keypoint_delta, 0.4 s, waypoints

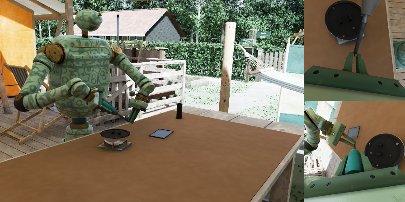R -209 334 1405, 65 58 50, 11 58 -81, 37. L -102 420 1490, -38 88 -29, -61 0 79, 12. Base. Camera 522, 1 20 98, 100 -3 0

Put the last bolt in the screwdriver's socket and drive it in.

R495464486488532483481516494 L505493504499500500499500499 B500501500
